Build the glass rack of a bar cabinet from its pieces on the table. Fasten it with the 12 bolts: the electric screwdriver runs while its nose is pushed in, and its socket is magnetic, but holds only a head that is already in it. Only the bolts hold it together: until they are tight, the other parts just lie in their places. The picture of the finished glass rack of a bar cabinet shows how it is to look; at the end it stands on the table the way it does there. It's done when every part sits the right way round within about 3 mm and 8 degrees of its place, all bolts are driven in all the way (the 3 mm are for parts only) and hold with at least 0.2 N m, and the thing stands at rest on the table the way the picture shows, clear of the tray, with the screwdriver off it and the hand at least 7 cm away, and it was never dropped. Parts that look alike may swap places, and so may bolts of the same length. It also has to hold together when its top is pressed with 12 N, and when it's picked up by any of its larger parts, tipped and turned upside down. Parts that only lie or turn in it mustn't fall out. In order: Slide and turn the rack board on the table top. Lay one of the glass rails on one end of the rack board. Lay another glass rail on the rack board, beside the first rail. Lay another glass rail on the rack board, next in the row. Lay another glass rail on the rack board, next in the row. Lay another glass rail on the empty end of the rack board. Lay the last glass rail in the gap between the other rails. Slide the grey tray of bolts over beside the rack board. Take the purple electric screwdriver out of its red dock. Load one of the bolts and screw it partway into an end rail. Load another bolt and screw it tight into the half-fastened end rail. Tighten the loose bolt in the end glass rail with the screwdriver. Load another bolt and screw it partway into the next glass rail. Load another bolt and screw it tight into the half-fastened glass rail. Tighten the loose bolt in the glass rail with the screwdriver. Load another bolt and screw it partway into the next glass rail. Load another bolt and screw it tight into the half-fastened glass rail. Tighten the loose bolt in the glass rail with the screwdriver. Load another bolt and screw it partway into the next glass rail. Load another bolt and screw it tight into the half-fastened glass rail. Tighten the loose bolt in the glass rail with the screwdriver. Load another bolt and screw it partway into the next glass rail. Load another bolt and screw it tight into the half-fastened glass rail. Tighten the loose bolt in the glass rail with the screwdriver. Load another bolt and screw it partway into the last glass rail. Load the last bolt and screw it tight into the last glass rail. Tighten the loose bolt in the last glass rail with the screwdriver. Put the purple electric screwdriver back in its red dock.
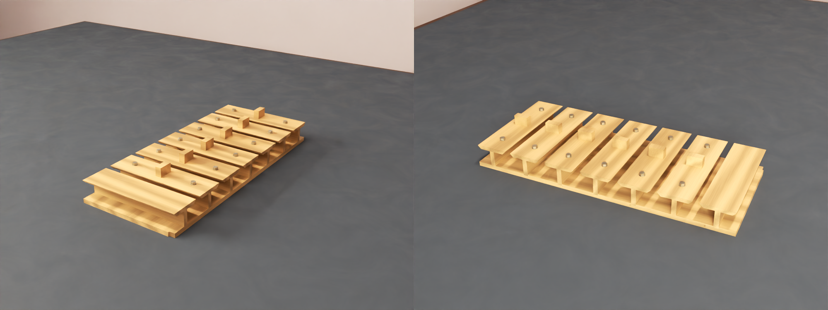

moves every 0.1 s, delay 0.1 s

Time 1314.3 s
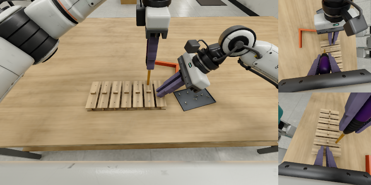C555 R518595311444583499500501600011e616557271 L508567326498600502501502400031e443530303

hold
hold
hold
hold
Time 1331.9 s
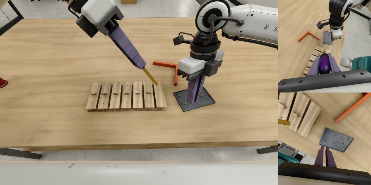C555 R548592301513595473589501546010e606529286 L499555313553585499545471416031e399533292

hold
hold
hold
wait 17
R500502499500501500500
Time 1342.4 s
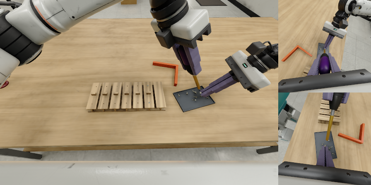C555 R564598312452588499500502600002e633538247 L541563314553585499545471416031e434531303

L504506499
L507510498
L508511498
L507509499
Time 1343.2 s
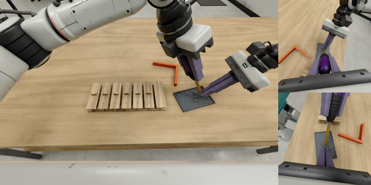C555 R564598312452588499500502600002e633538247 L545569313553585499545471416031e437534303

R500499500 L500500500512518500500
L500499500514520500500
L500499500514521500500
L500500500514521500500
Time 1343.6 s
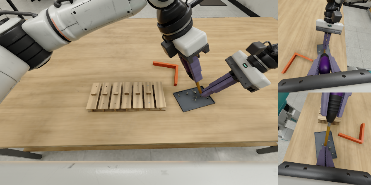C555 R564598312452588499500502600002e633538247 L545569313553585500524486404031e437534303

L500500500514520500500
L500500500514520500500
L500499500514520500500
L500499500514520500500
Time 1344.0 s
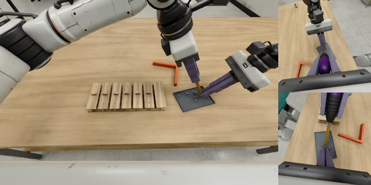C555 R564598312452588499500502600002e633538247 L545569313553585501492506401031e437535303

L500499500514521500500
L500499500513521500500
L500499500511516500500
L501500500506508500500
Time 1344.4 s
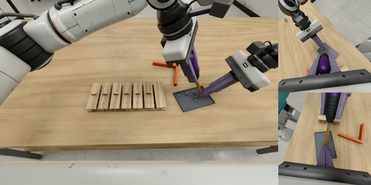C555 R564598312452588499500502600001e633538247 L545569313554584502459528413031e437535303

L501500500499498500500
L500500500492488500500
L500500500488481500500
L500500500486479500500
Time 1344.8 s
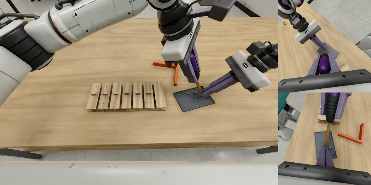C555 R564598312452588499500502600002e633538247 L545569313553585502463526411031e437535303

L500500500486479500500
L500499500487479500500
L500499500487479500500
L500499500487480500500
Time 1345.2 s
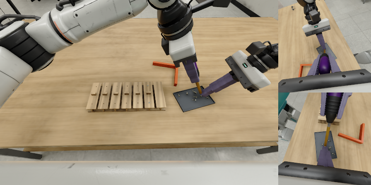C555 R564598312452588499500502600000e633538247 L545569313553585501493505400031e438536303

L500500500486480500500
L500500500487479500500
L500500500487479500500
L500500500486480500500
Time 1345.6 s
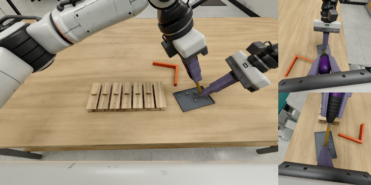C555 R564598312452588499500502600000e633538247 L545569313552585500524485404031e438536303

L500500500489484500500
L500500500495492500500
L500499500498498500500
hold
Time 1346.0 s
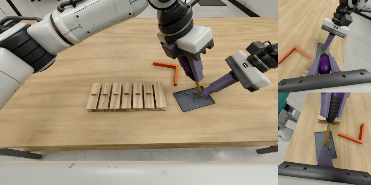C555 R564598312452588499500502600000e633538247 L545570313552585499545471416031e438537303

hold
Le520547494
hold
hold
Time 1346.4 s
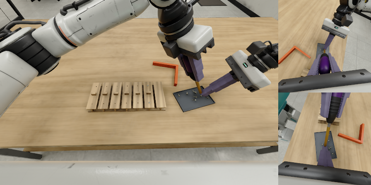C555 R564597312452588498500502600000e633538247 L545569313552585499545471416031e443548301

hold
hold
hold
hold
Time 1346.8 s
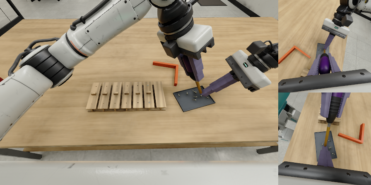C555 R564597312452588499500502600000e633538247 L545569313552585499545471416031e443548301

hold
hold
hold
R500501500500500500514
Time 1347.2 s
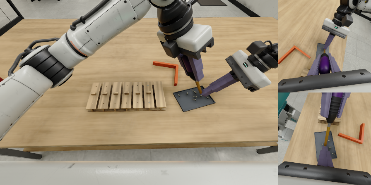C555 R564597312452588499500502600000e633538247 L545569313552585499545471416031e443548301

R500501500500500500511
hold
hold
hold
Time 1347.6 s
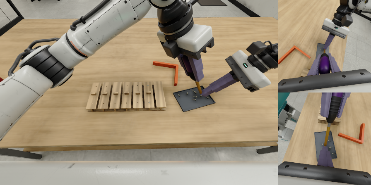C555 R564598312452588498500502600001e633538247 L545569313552585499545471416031e444548301

hold
L499497500
L497494500
R499499499 L491489500
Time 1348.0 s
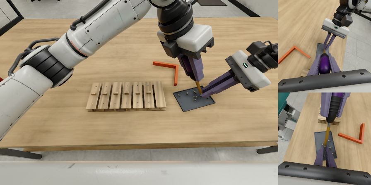C555 R564598312452588499500502600011e633538247 L545568313552585499545471416031e443547301

R499497499 L485482499501501501500
R496492500 L479480497502503503500
R490485500 L473482495503505506500
R479481501500500501500 L469486494504508509500
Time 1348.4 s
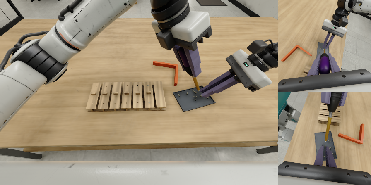C555 R563596312452588499500502600011e633538247 L539562313551586499544473414031e440544302

R467483502 L467490493505511512500
R459488503500500502500 L466494493506512514500
R453495503 L466495492505512514500
R450499503500500502500 L467495492504512514500
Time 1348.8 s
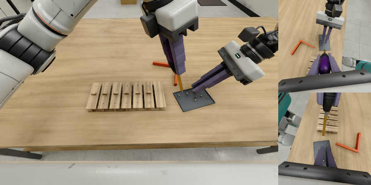C555 R550589313450587499500502600011e630539255 L525558310536593500534487407031e437536303

R449499503500500503500 L467496493503512514500
R450499504500500503500 L467497493503512513500
R449500504501500503500 L467497492502512513500
R452500504501500503500 L469499492502512513500
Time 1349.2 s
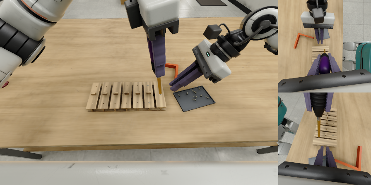C555 R528589314448585498500502600011e621541270 L510557307516599500518498402031e435530303

R457501503500500503500 L473502493501511512500
R467503502 L480507496500508509500
R480506502 L489513498500504505500
R491508501 L495514498
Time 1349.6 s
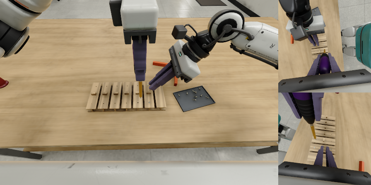C555 R508590316445584498500502600011e610544282 L498559304498600501502501400031e431525302

R497509500 L499511499
R500508500 L500506500
R501506500
R500504500
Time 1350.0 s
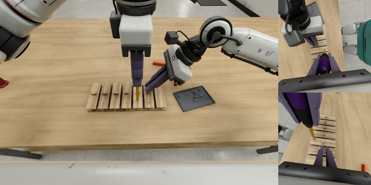C555 R507593316445583498500502600011e610546282 L497563304498600501501501400031e430527302

R500502499500500501500
hold
R500502500500500500500 L500500500500501500500
hold
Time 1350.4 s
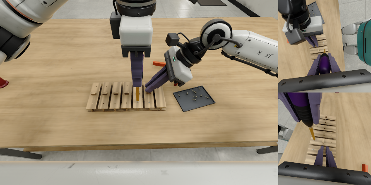C555 R507594316444583498500502600011e610546281 L497563304498600501501501400031e430528302

L500499500500500500500
Re490537497
hold
hold
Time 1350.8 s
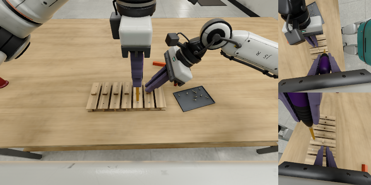C555 R507594316444583498500502600011e608556281 L497563304498600501501501400031e430528302

hold
hold
hold
hold
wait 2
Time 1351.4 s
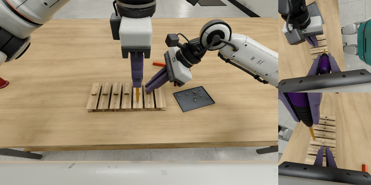C555 R507594316444583498500502600011e608556281 L497564304498600501501501400031e430528302

hold
hold
hold
hold
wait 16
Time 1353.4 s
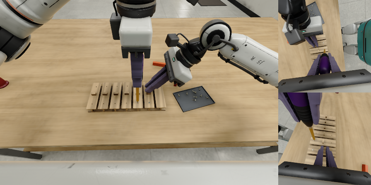C555 R507594316444583498500502600011e608556281 L497564304498600501501501400031e430528302

hold
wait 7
L500501500
L501502501
L501503501
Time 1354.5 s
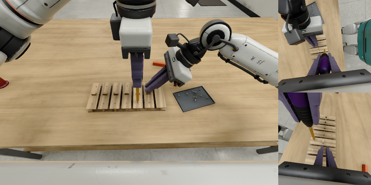C555 R507594316444583498500502600011e608556281 L498564304498600501501501400031e430528302

L500503500
L500502500
L500502500
L500503500
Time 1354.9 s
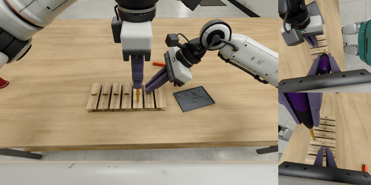C555 R507594316444583498500502600011e608556281 L498565304498600501501501400031e430529302

hold
L500501500
hold
hold
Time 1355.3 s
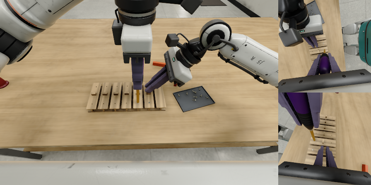C555 R507594316444583498500502600011e608556281 L498567304498600501501501400031e429529302

hold
Le502504500
Re500500500
hold
hold
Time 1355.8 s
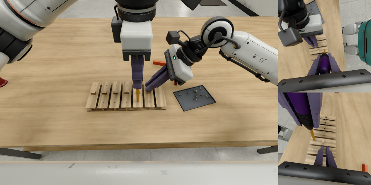C555 R507594316444583498500502600011e608555281 L498566304498600501501501400031e430529302

R500502499
hold
hold
hold
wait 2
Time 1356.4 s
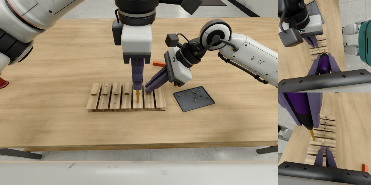C555 R507594316444583499500502600011e608556281 L498566304498600501501501400031e430530302

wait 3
L500500500
L499502500
L499503501
L500503501
L500503500
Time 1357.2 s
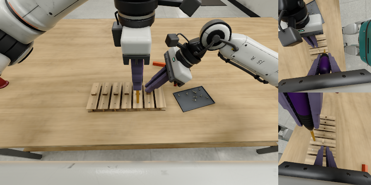C555 R507594316444583499500502600011e608556281 L498567304498600501501501400031e429530302

L500505500
hold
L500504500
hold
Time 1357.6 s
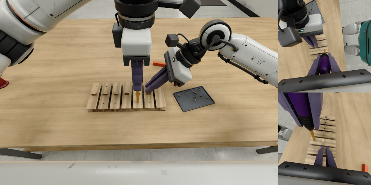C555 R507594316444583499500502600011e608556281 L498568304498600501501501400031e429531302

hold
hold
hold
hold
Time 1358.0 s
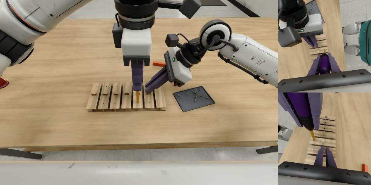C555 R507594316444583499500502600011e608556281 L498568304498600501501501400031e429531302

hold
hold
hold
hold
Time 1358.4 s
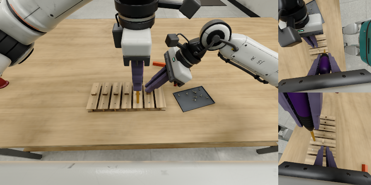C555 R507594316444583499500502600011e608556281 L498568304498600501501501400031e429531302

hold
hold
hold
L500501500
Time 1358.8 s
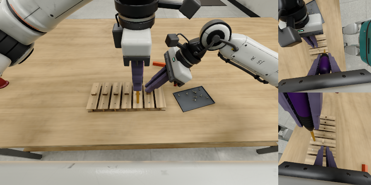C555 R507594316444583499500502600011e608556281 L498568304498600501501501400031e429531302

L500499500
hold
hold
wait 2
Le502505500
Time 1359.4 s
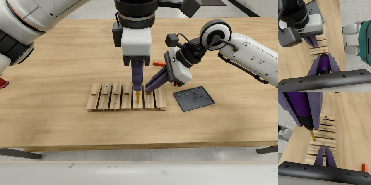C555 R507594316444583499500502600011e608556281 L498568304498600501501502400031e429531302

Re500500500
Le501502500
hold
hold
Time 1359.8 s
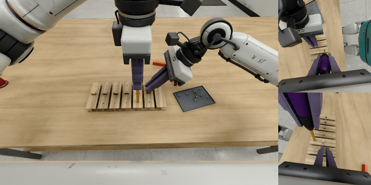C555 R507592316444583499500502600011e608555281 L498566304498600502501502400031e430530303

hold
hold
hold
hold
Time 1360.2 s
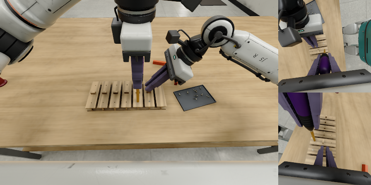C555 R507592316444583499500502600011e607555281 L498566304498600502501502400031e430530302

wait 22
L500499500
L500498501e498494499
L500496501
L499493501e497488499
L499492500e496485499
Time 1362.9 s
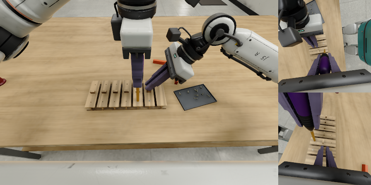C555 R507590316444583499500502600011e607554281 L498564304498600501501501400031e429527302

R501500499 L500494499
R501497500500501500500 Le499493499
R502493500499502500500 L501498500
R503489500498507500500
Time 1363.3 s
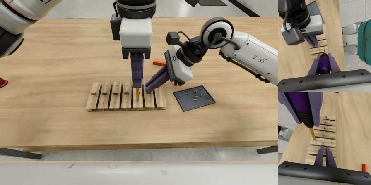C555 R507592316444583499501502600011e608555281 L498564304498600501501501400031e428524302

R506489501495514500500
R510491501493521500500
R514496500491528500500
R516500499489532501500
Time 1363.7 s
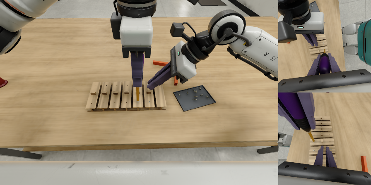C555 R510588316444583504520509598011e610552279 L498564304498600501501501400031e428524302

R517502500488534501500
R518502500488534501500 L500497500
R518502500488534500500 L500494500e499491498
R518503499488534500500 L501490500500498498500e495485497
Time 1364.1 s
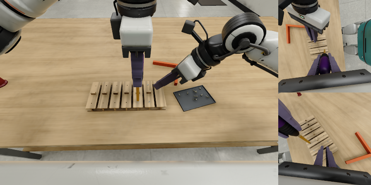C555 R517588316449584517564524573011e616551274 L498563304498600501501501400031e428524302

R519503499488535500500 L503486502499496496500e492482495
R519503498488535501500 L507485505497492491500e486483494
R519503498488535501500 L511487509496486486500e478489493
R519502499488534500500 L514490511495482480500
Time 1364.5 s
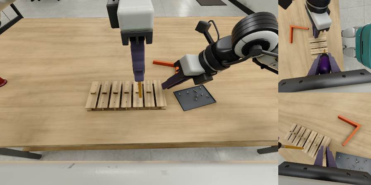C555 R524588316460588525590534526011e618549272 L499558305504600499508499400031e425516300

R519503497487534500500 L517494512494479477500
R520503497488535501500 L517496513493478477500
R520502497488535500500 L515496513494480479500
R519502496488534500500 L511497510495485484500
